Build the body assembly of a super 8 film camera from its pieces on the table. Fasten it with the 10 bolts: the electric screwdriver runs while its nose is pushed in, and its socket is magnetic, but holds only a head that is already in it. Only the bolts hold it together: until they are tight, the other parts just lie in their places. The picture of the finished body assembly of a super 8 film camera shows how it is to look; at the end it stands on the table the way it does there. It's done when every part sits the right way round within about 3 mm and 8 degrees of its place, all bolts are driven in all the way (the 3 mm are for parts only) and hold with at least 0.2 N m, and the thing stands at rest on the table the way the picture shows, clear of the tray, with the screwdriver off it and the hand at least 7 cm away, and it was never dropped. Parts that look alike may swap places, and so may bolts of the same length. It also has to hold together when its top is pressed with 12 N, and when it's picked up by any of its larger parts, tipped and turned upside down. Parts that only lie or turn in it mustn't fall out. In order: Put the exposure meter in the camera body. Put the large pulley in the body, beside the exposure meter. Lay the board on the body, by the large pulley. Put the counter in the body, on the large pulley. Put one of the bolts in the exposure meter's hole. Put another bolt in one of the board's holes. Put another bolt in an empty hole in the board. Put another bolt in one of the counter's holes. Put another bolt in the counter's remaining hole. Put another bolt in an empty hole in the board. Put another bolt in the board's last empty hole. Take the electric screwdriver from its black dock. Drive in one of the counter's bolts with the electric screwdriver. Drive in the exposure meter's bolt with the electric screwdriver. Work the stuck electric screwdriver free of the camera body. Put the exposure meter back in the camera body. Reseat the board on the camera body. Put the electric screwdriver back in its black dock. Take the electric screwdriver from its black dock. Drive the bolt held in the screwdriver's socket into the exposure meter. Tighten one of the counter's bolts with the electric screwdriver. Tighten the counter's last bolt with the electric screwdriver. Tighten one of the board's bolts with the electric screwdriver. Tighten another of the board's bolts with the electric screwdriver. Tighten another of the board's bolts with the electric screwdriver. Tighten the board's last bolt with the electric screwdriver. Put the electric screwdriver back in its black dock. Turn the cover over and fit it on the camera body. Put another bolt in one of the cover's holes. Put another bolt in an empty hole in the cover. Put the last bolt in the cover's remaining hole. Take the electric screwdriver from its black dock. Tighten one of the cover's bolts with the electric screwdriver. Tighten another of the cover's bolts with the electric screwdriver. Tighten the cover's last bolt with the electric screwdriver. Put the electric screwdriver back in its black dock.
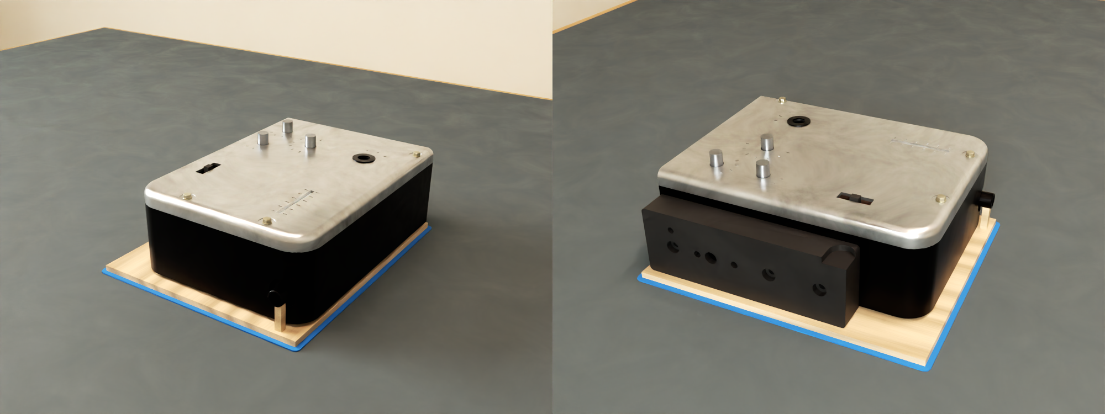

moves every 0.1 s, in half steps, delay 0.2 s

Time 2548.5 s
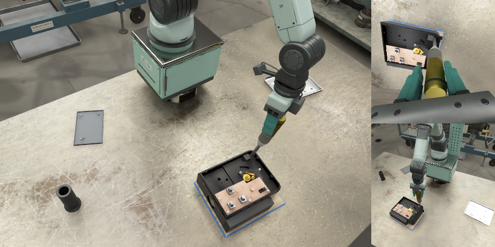C553 R570649360503599490565506576042e529535411

hold
hold
hold
hold
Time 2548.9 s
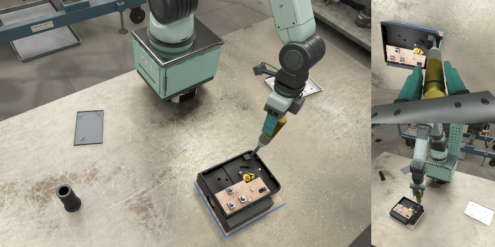C553 R570649360503599490565506576042e529535411

hold
hold
hold
hold
